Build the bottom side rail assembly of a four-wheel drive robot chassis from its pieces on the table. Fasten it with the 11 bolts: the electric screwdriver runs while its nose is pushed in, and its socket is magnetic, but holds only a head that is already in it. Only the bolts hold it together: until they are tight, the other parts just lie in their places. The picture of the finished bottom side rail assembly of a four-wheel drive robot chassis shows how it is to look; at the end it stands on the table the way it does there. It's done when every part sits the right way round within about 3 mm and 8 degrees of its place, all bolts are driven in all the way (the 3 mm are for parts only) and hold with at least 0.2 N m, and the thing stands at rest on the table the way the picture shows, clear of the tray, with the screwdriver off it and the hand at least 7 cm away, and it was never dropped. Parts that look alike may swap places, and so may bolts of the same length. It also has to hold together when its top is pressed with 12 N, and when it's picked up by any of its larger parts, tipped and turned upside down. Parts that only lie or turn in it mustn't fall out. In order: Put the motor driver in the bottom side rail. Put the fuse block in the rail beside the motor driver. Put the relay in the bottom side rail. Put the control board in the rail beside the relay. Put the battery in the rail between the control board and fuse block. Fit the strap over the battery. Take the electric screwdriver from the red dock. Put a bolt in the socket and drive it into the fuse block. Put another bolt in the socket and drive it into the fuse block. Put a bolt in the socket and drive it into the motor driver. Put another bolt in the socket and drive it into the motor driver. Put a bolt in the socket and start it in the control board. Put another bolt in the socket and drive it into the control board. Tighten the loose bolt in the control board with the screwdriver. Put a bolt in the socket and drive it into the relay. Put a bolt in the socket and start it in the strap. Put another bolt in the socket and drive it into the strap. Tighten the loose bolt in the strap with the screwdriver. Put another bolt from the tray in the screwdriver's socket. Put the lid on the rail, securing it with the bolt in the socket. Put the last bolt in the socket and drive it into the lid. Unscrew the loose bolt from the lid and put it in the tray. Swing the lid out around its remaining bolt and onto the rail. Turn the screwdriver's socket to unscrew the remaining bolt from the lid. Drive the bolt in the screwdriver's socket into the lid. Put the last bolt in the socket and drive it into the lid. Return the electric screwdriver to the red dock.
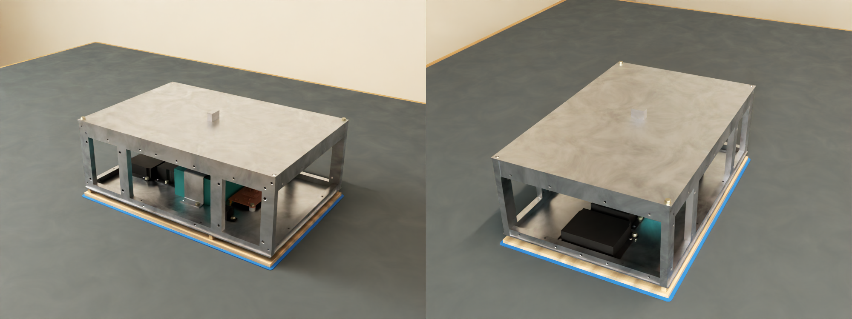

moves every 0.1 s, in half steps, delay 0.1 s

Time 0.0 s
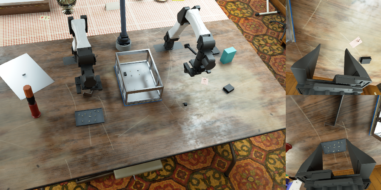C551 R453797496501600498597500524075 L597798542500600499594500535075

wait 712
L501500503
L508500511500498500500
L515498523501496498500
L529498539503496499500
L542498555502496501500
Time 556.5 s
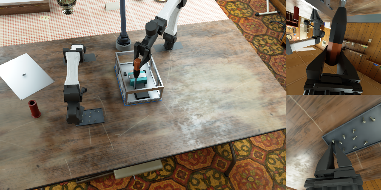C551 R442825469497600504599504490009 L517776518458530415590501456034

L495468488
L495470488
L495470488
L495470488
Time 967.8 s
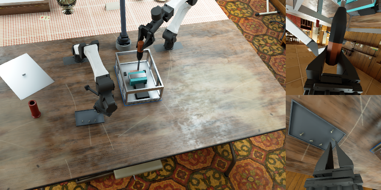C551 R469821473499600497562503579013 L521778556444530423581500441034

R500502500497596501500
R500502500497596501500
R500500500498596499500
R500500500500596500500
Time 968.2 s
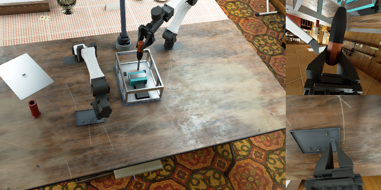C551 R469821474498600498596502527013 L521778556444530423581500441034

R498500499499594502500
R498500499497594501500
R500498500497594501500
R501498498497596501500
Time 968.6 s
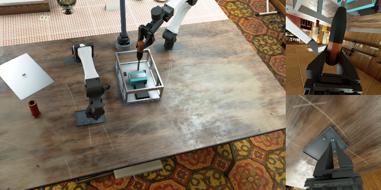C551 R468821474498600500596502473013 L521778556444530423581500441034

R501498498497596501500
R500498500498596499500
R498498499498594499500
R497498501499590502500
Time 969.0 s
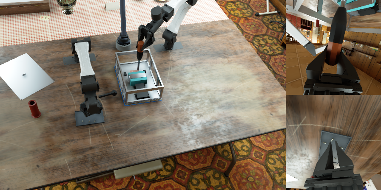C551 R469821474498600501562502421013 L521778556444530423581500441034

R497498501499576502500
R497500501500556500500
R496502503499532497500
R493506505500514496500
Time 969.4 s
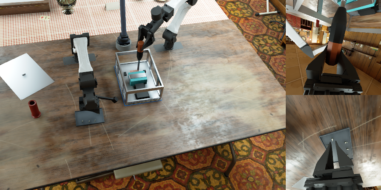C551 R469820474500600502508502400013 L521778556444530423581500441034

R490506506503504495500
R490506506503502495500
R495502502
hold
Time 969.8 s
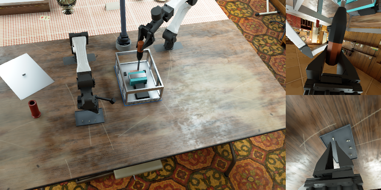C551 R467821475502600503502503400013 L521778556444530423581500441034

hold
hold
hold
hold
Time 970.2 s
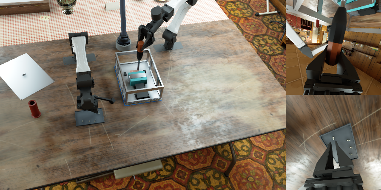C551 R467822475503600503502503400013 L521778556444530423581500441034

hold
hold
hold
hold
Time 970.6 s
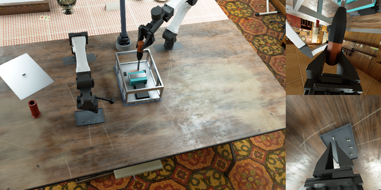C551 R467822475503600503502503400013 L521778556444530423581500441034

hold
hold
hold
hold
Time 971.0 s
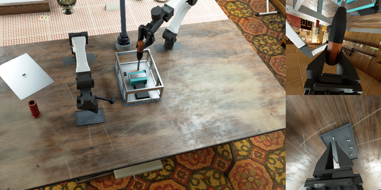C551 R467822475503600503502503400013 L521778556444530423581500441034

hold
hold
hold
hold
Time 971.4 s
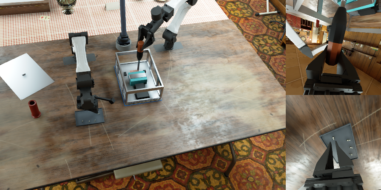C551 R467822475503600503502503400013 L521778556444530423581500441034

hold
hold
hold
hold
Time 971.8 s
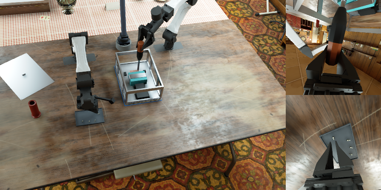C551 R467822475503600503502503400013 L521778556444530423581500441034

R501504498
R502514496499502497500
R502520496
R499522497
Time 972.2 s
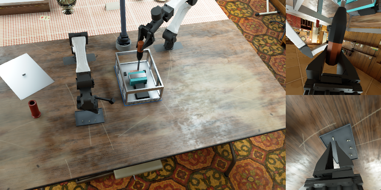C551 R467822475504600503502502400013 L521778556444530423581500441034

R498516499
hold
hold
hold
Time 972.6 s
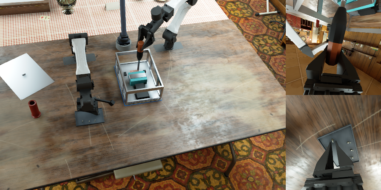C551 R467825475504600502501502400013 L521778556444530423581500441034

hold
hold
hold
hold
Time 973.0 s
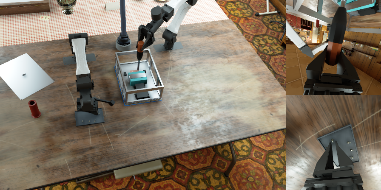C551 R467825475504600502501502400013 L521778556444530423581500441034

hold
R502500501
R504498500
hold
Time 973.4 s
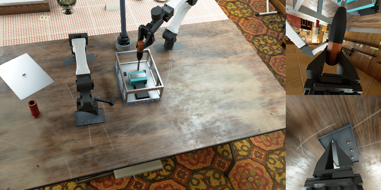C551 R467825475504600502501502400013 L521778556444530423581500441034

R500500500
hold
R502502501
hold
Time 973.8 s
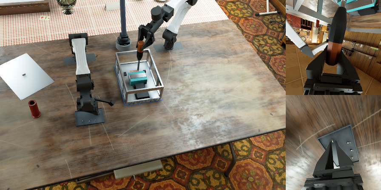C551 R467825475504600502501502400013 L521778556444530423581500441034

hold
hold
hold
hold
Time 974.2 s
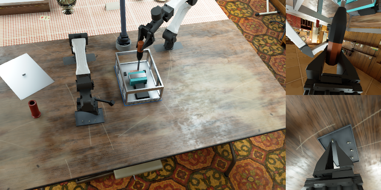C551 R467825475504600502501502400013 L521778556444530423581500441034

hold
hold
hold
R503500499
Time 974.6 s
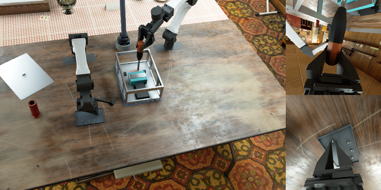C551 R467825475504600502501502400013 L521778556444530423581500441034

hold
R503498499
R504500500
hold
